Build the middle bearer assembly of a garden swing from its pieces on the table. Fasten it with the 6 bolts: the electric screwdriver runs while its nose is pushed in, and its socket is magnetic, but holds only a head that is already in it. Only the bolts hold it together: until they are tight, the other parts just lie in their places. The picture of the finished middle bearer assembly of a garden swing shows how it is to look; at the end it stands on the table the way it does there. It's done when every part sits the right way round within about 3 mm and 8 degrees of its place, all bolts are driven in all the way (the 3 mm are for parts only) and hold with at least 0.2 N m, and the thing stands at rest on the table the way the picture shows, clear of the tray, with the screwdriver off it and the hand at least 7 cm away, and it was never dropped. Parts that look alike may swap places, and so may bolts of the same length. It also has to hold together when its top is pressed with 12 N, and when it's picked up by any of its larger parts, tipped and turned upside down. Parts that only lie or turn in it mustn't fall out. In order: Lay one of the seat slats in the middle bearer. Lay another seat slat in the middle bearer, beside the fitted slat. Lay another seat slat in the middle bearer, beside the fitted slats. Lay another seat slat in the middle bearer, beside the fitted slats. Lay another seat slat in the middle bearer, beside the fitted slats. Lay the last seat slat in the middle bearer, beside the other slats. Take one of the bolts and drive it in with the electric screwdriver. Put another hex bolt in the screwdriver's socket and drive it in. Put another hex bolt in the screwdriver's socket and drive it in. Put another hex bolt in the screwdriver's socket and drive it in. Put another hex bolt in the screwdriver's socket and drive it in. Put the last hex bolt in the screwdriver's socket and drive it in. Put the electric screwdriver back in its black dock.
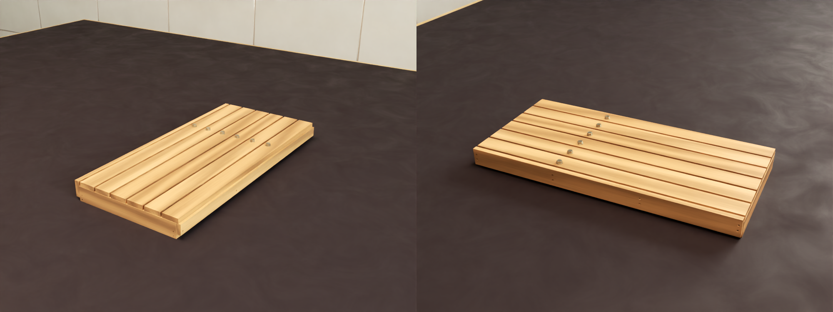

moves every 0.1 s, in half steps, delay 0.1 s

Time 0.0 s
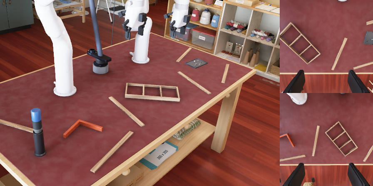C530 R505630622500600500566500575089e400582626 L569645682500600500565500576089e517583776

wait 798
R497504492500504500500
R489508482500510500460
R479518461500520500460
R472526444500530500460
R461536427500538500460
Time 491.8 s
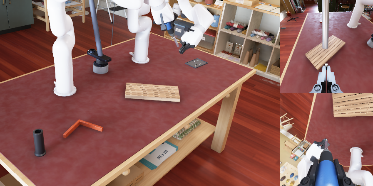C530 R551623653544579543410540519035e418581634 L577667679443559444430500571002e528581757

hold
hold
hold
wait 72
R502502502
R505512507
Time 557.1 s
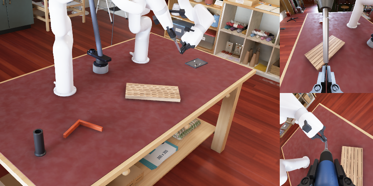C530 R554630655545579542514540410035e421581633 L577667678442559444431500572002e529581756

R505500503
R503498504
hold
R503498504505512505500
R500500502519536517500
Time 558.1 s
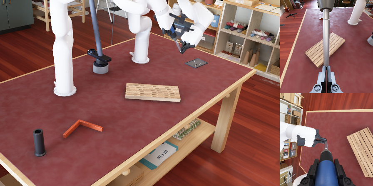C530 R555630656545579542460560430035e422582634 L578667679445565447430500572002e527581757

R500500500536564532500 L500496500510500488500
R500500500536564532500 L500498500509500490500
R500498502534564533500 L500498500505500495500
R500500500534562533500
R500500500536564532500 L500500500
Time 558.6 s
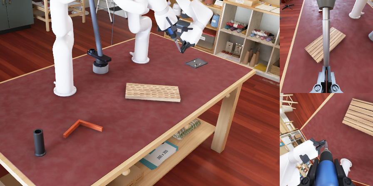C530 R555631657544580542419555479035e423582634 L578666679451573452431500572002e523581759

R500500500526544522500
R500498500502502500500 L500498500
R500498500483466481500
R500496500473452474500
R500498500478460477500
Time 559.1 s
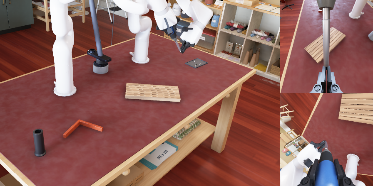C530 R555631657544579542414550496035e423582634 L578666679450573452431500572002e523581759

R500498502488478488500
hold
hold
hold
hold
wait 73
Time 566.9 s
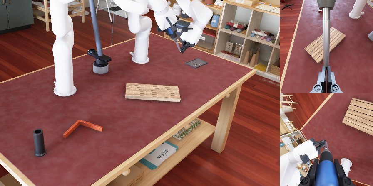C530 R555631657544580542419555480035e423582634 L578666679450573452431500572002e523581759

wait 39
L500502500500500500514
L500502500500500500504
hold
hold
L500500500
hold
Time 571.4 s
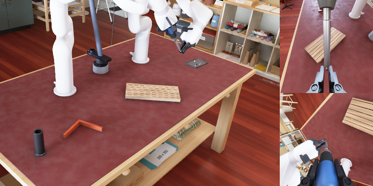C530 R555631657544580542419555480035e423582634 L578667679450573452431500572010e524581759

R497494496 L503494504
R490486491 L510484511
R476486480496500501500 L522478525502498498500
R456500467490502504500 L539478548505498495500
R436522458483502509500 L548490571510496488500
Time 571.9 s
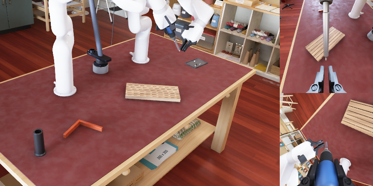C530 R553629655544580541419555479035e421581634 L580664681451573453430500572010e523581759

R424546456478504512500e444498491 L552510591515492483500
R420558459476502514500 L544532594521492480500
R418566461476502514500 L547546600523490480500
R420564461476504514500 L547550596525490480500
R422566460474504515500 L542554594525490480500
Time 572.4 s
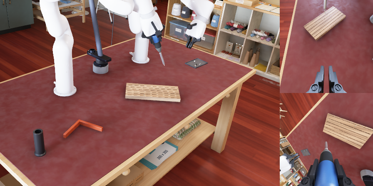C530 R533642643536591523413541472035e407581632 L593669705466586462425500567010e519581763

R422572458474502515500 L543554596527490477500
R431572461478502512500 L543554596527492477500
R440570468480502512500 L547552598527490477500
R453564473485502509500 L545554596527490479500
R469552483491502506500 L540556595529490479500
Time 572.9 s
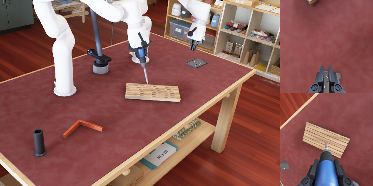C530 R517658634527596504409526468035e396583634 L603681728484596478420500561010e517581764

R486534490 L540554593529490481500
R496520499 L540552593529490481500
R500510500498500500500 L540550593529490481500
L540552591527492481500
R500498500 L541558588528492483500
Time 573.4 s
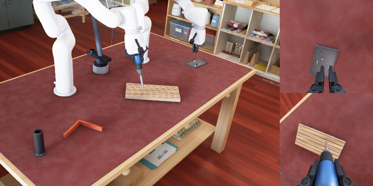C530 R513667632524597499408523467035e395583635 L613694752500600502415499553010e522581762

L536564581524492486500
L526562558518494487500
L514554536511496492500
L507546515
L503530506504500497500
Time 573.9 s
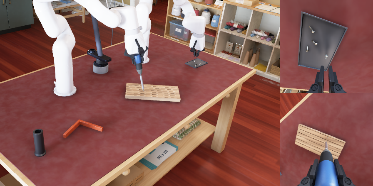C530 R513667632524597499408523467035e395583635 L621710770510598520412499548010e536583759

L500512500502500498500
hold
hold
hold
hold
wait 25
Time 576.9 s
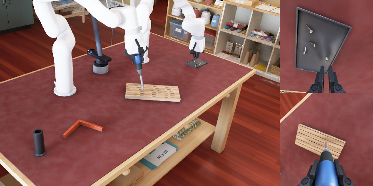C530 R513667632524597499408522467035e395583635 L621713770511597520412500547010e539583758

hold
hold
hold
hold
hold
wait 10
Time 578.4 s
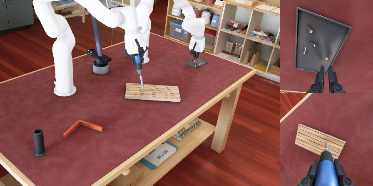C530 R513667632524597499408522467035e395583635 L621713770511597520412500547010e539583758

hold
hold
hold
hold
hold
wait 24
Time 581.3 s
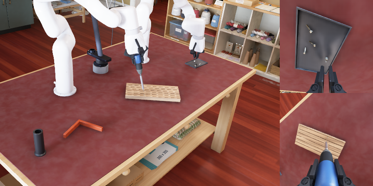C530 R513667632524597499408522467035e395583635 L621713770511597520412500547010e539583758

hold
hold
hold
hold
hold
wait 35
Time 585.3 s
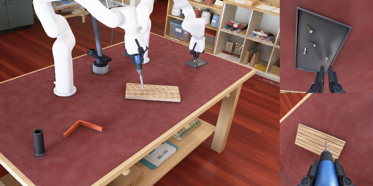C530 R513667632524597499408522467035e395583635 L621713770511597520412500547010e539583758

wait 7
R500500502 L500504500500502500497
R502508502 L500512500500506500500
R503516504 L498520500500508500500
R504516501 L500520500
R504510501 L500518498
R502508500 L498510490
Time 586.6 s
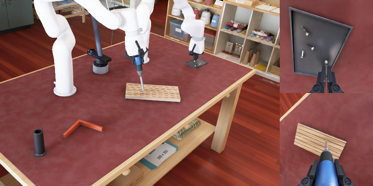C530 R513670632524597499408522467035e397583635 L621716770511597520414500551004e542584758

R500506500 L495504485
R498502500 L495500481
L491502481498502500500
R496498501 L493498481
R500498500501500504500 L494500487500500500500
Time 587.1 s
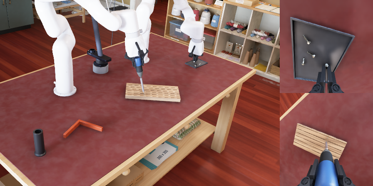C530 R514672632524597499408523467035e397583635 L620717767512597520414500551004e543584757

R514496500500500512500 L498498490
R529494501501500520500 L498500498500500500506
R537496502500500524500 L500498502494500503500
R538498500500500524500 L501494504491500506500
R538498500500500524500 L503492504486500511500
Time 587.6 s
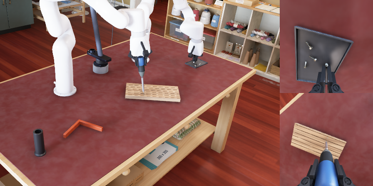C530 R518671632513599499406512467035e408581634 L619717765511598518414500552005e542584757

R534498498501500520500 L503490504482500511500
R522498498500500512500 L504490501483500509500
L500494500489500506500
L502496500494500503500
hold
